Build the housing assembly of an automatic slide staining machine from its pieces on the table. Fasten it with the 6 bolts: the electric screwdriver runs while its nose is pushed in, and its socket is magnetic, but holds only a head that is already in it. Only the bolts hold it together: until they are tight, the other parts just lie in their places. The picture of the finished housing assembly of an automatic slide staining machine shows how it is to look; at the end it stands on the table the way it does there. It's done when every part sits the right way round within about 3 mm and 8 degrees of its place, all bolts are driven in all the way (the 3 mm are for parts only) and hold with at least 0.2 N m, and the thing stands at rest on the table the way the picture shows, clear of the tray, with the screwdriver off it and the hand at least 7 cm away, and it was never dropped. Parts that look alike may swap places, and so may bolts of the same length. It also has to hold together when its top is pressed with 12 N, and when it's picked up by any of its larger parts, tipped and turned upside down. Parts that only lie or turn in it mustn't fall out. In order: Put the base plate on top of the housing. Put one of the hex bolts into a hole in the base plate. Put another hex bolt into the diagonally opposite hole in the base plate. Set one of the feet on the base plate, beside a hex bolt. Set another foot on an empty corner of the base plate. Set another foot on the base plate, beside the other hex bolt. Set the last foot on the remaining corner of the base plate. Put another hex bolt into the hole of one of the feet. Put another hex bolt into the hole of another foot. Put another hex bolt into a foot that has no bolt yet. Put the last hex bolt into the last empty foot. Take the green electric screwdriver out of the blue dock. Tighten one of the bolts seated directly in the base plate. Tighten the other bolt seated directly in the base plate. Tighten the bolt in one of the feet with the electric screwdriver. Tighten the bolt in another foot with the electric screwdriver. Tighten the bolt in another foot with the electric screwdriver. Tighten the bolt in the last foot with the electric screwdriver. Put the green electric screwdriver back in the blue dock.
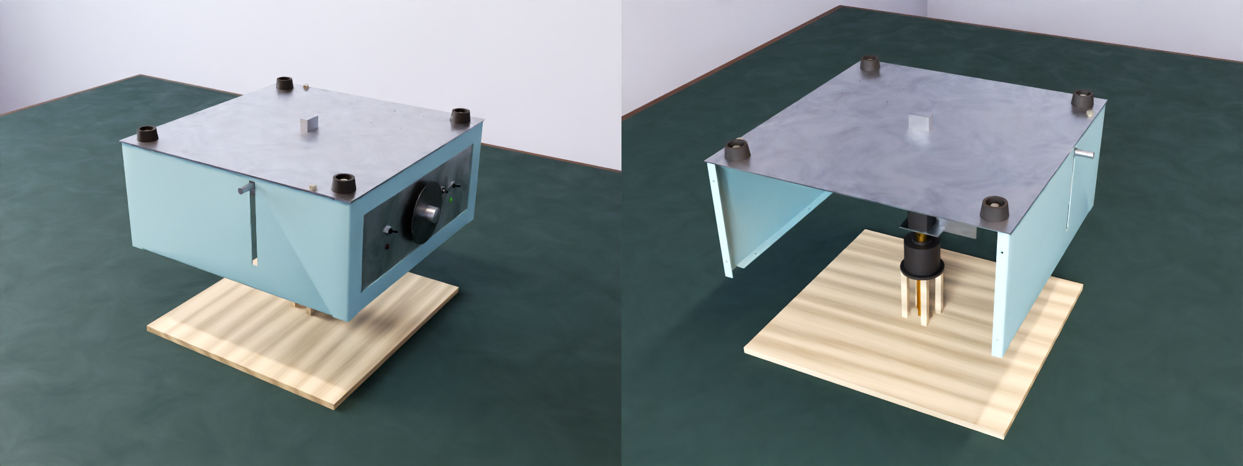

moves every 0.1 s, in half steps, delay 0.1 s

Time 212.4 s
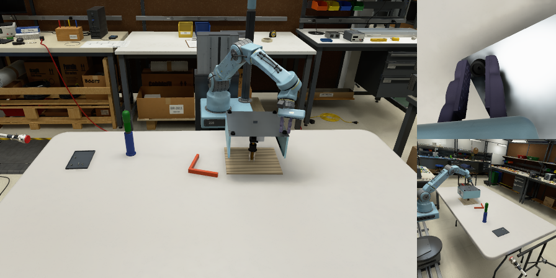C529 R573651535485582445403500526018e539593631

R498512501
hold
R500500500
hold
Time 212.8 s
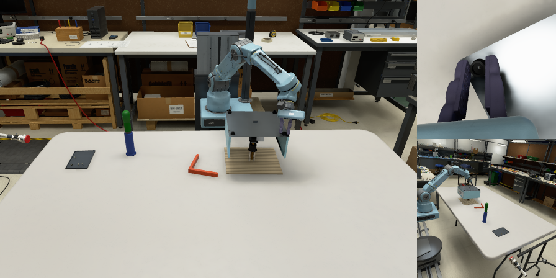C529 R573652535485582445403500526018e539593631

hold
hold
hold
hold
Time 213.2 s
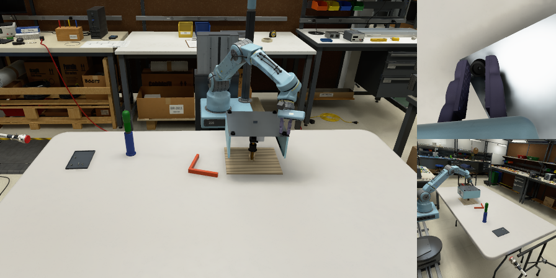C529 R573652535485583445403500526018e539593631

hold
hold
hold
hold
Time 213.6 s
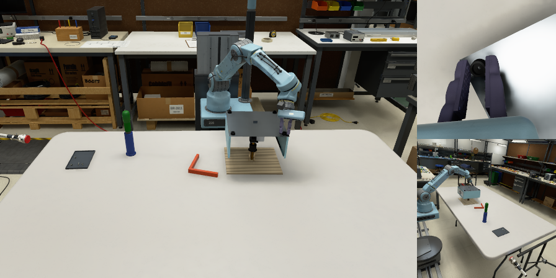C529 R573652535485583445403500526018e539593631

hold
hold
hold
hold
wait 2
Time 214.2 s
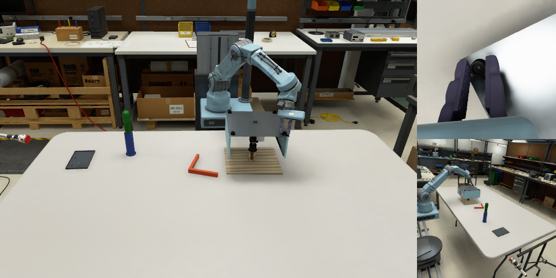C529 R573652535485583445403500526018e539593631

hold
hold
hold
hold
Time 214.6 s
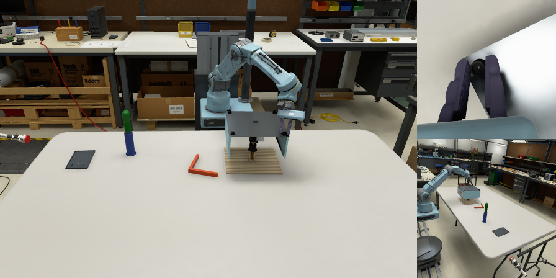C529 R573652535485583445403500526018e539593631

hold
hold
hold
hold
hold
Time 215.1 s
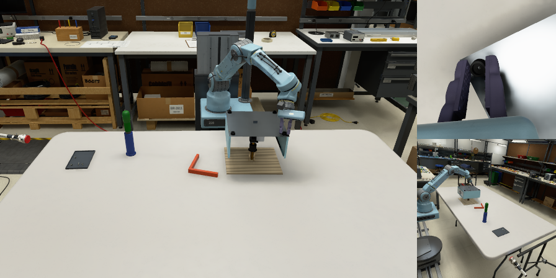C529 R573652535485583445403500526018e539593631

hold
hold
hold
hold
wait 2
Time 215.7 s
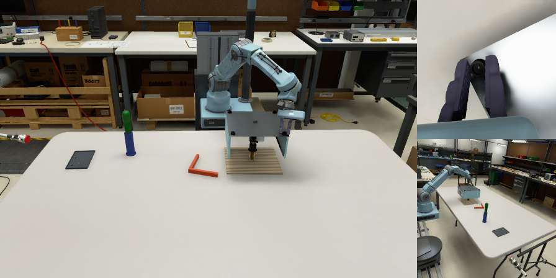C529 R573652535485583445403500526018e539593631

hold
hold
hold
hold
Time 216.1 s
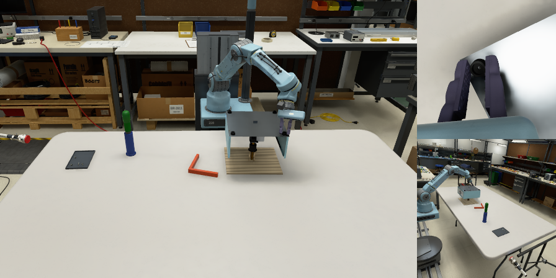C529 R573652535485582445403500526018e539593631

hold
hold
hold
hold
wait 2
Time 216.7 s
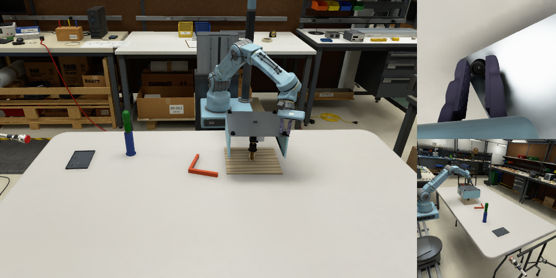C529 R573652535485582445403500526018e539593631

hold
hold
hold
hold
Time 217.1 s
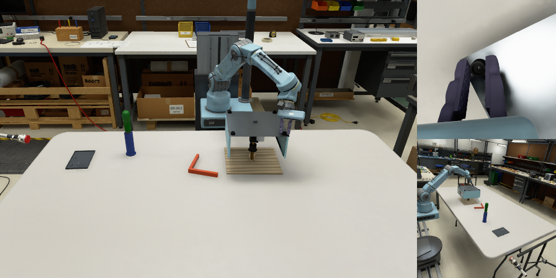C529 R573652535485582445403500526018e539593631

hold
hold
hold
hold
hold
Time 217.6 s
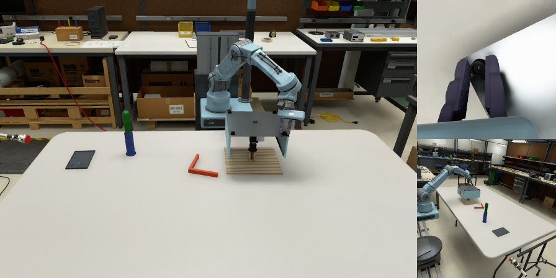C529 R573652535485582445403500526018e539593631

hold
hold
R498500501
hold
